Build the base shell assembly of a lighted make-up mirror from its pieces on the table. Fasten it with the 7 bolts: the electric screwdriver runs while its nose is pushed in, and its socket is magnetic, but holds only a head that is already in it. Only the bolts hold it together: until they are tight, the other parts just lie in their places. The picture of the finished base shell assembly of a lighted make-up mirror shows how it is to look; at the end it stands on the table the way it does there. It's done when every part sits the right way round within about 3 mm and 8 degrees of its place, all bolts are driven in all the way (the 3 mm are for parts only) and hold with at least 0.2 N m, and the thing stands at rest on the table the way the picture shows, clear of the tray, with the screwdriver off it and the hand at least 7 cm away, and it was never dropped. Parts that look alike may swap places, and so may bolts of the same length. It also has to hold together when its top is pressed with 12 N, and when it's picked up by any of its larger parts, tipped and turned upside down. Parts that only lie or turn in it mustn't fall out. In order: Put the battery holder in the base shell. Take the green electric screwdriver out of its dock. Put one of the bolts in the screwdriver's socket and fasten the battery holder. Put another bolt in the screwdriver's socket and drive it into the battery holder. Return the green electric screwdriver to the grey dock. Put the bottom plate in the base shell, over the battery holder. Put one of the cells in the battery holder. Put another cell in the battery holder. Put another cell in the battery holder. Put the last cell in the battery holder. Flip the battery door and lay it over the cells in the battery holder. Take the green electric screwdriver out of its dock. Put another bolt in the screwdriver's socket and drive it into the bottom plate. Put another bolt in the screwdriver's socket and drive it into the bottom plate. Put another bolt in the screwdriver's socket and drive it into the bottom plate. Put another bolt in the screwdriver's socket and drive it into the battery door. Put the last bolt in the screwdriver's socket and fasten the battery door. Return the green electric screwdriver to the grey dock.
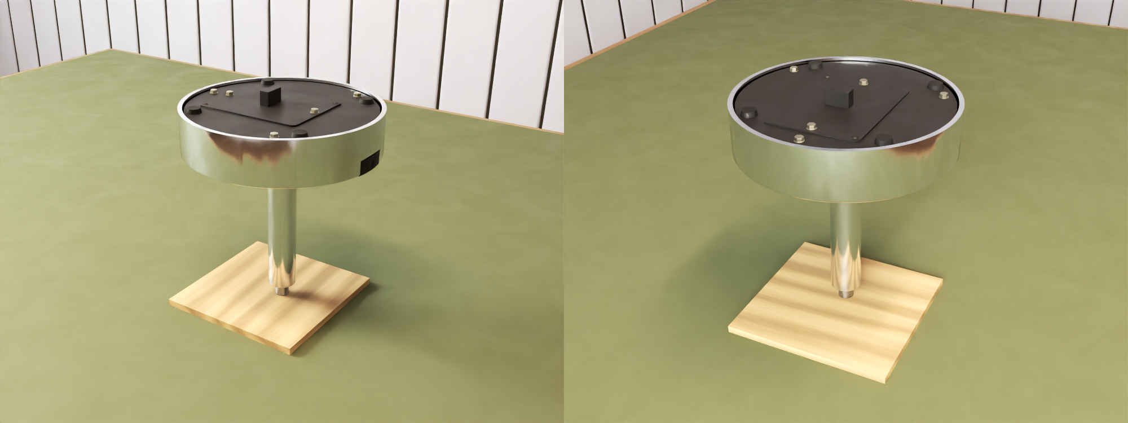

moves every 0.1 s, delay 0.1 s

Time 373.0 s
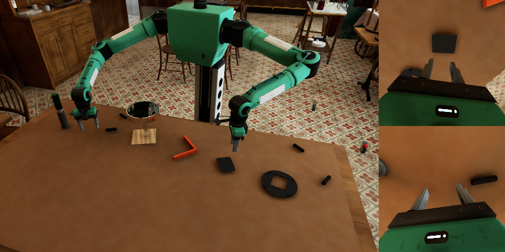C536 R359709530500600500598500518072e368628619 L558688461499600500506500600043e630604513

L544513480499514500500
L545514479499514499500
L545516477500514499500
L545517476500514500500e501501500
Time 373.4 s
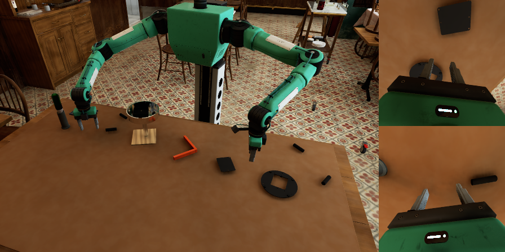C536 R359709530500600500598500518072e368628619 L574693452500600500524500597043e634605516

L545516477499514500500
R500499501 L543514479499513500500
L539515482500512500500
L531514486500509500500
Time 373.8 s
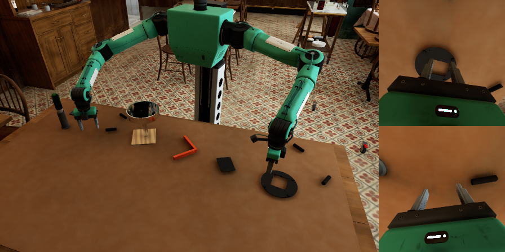C536 R359709530500600500598500518072e367629619 L593701443500600500542500591043e634606516

L520508490499505499500
L511503495
hold
hold
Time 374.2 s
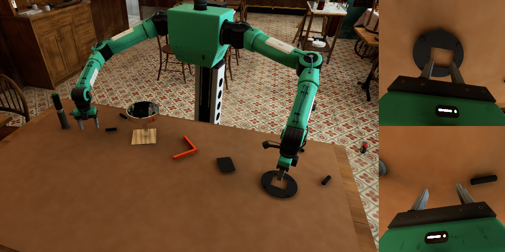C536 R359709530500600500598500518072e367629619 L601705439500600500548500588043e634608516

hold
hold
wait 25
L500500501
L501503502
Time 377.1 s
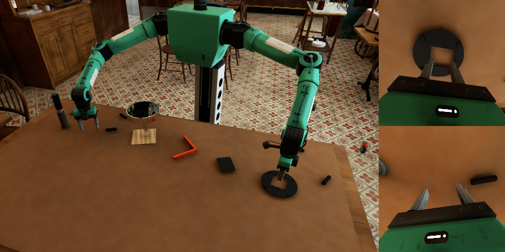C536 R359709530500600500598500518072e367629619 L601705439501600500548500588043e634608516

L501508502
L501513502500499500500
L501516502
L500514501
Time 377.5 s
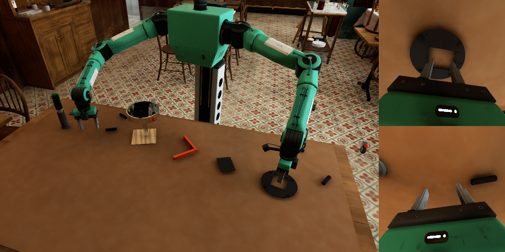C536 R359709530500600500598500518072e367629619 L602710439501600500547499588043e632610515

L499510501
hold
L500500501
L500499501
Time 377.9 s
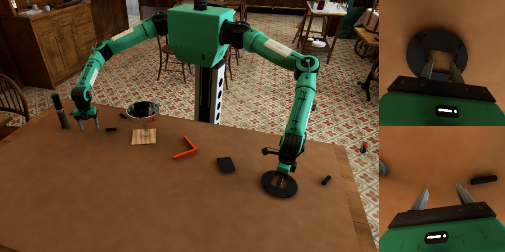C536 R359709530500600500598500518072e367629619 L602713439501600500547500588043e631611514

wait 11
L499500501
L499500501499500501500
L499500501
L500500501
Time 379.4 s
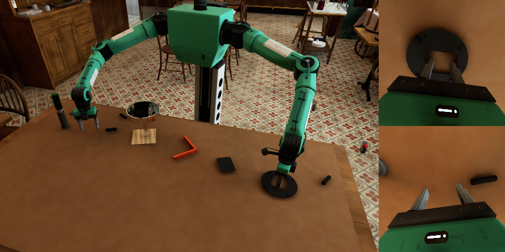C536 R359709530500600500598500518072e367629619 L601714439500600500547501588043e631612514

hold
L500499501500500499523
hold
L500499501500500500500
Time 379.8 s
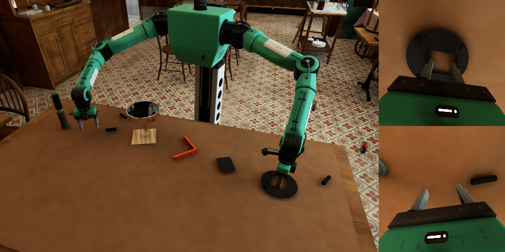C536 R359709530500600500598500518072e367629619 L601714439500600500547500588043e631612514

hold
hold
hold
hold
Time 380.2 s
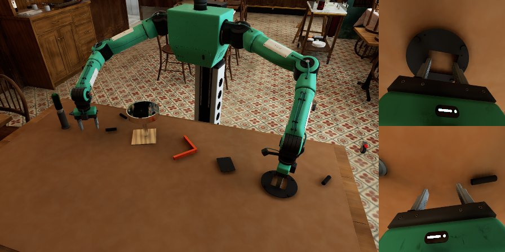C536 R359709530500600500598500518072e367629619 L601714439500600500547500588055e631612514

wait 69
L500498501
L500493501
L499486501e501493500
L492476504500498500500
L483468509500495500500
L472466515500490500500
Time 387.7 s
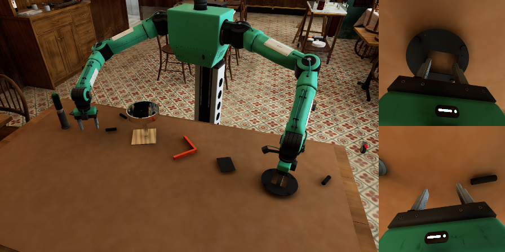C536 R359709530500600500598500518072e367629619 L599708440500600500546500589055e634608516

L463468519500485500500
L458472521500483500500
L456475522500482500500
L455476524500482500500e495494495
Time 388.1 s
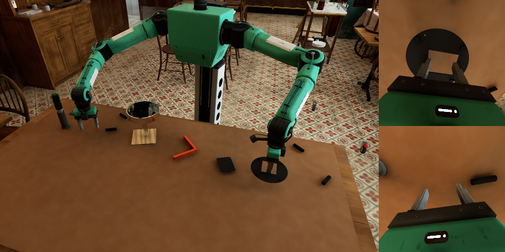C536 R359709530500600500598500518072e367629619 L584696447500600499525501597055e635605517

L455475525500482501500
L455475524500482501500
L456478523501482500500
L454479523501482500500
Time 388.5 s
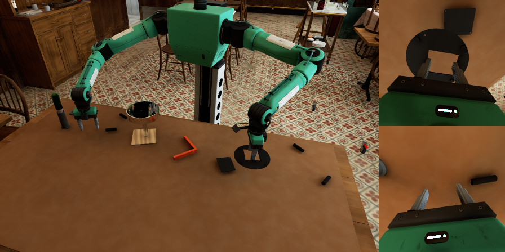C536 R359709530500600500598500518072e368629619 L562685458500600499495501600055e632603514

L453482524500482500500e481499485
Re501501497 L453483525500482500500
L453483525500483501500e477500482
L453484525500483501500
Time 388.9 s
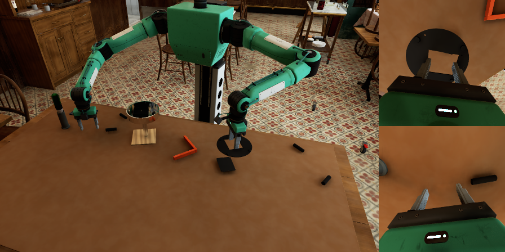C536 R359709530500600500598500518072e367629619 L545679467500600499472501596055e625604508

L453482523500482500500
L454485524501482500500
L453486524501482500500
L452486524500482500500e462500482
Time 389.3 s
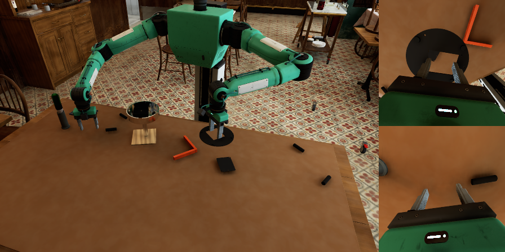C536 R359709530500600500598500518072e367629619 L525673477500600500447500585055e612604500

L453486525500482500500
L453487526500482501500
L454489525500483501500e457502485
L453489525500483500500
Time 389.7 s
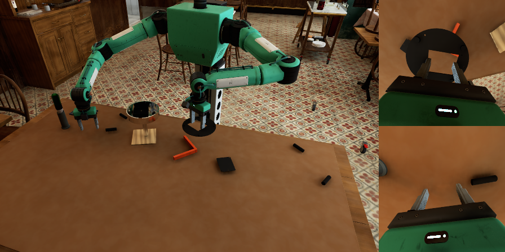C536 R359709530500600500598500518072e367629619 L504668487500600500427500568055e595604493

L454490525500482500500
L453490525500482500500
L452492525500482500500
L452493525500482500500e447500497
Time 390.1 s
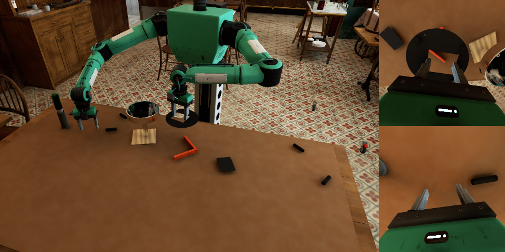C536 R359709530500600500598500518072e367630619 L484665497500600500411500546055e574605490

L452495525500482501500
L452496526500482501500
L452497526500483500500
L452498525500483500500e447502509
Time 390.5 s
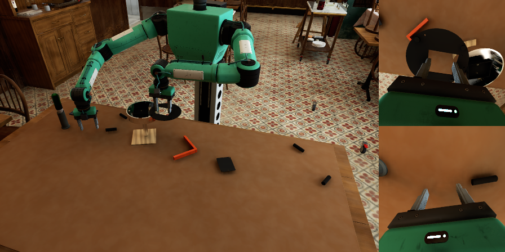C536 R359709530500600500598500518072e367629619 L460663509500600500402500518055e551606491

L453500525500482501500
L456504523500484501500
L460508521500486500500
L472510515500491500500
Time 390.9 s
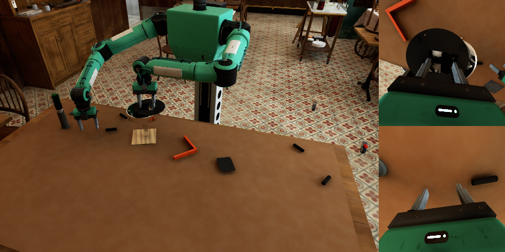C536 R359709530500600500598500518072e367629619 L442665517500600501400500496055e531608496

L487511508500496501500
L497508502
hold
hold
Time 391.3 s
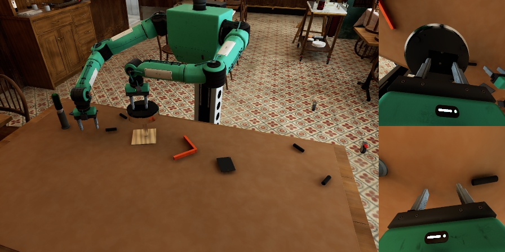C536 R359709530500600500598500518072e367629619 L436669520500600501401500490055e527611498

hold
hold
hold
hold
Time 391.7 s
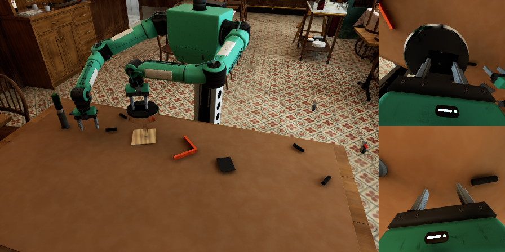C536 R359709530500600500598500518072e367629619 L436669521499600501401499490055e527611498

L502498501
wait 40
L502499500
L503500499499500499500
L504502498
L503503499
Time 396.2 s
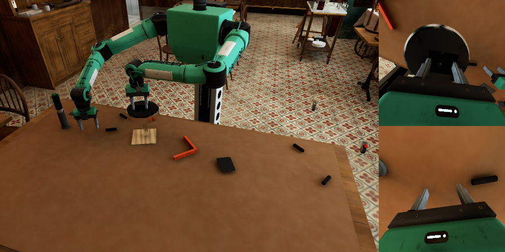C536 R359709530500600500598500518072e367629619 L437670520500600500401500490055e527611498

L503503500
L502504501
L502505501
hold
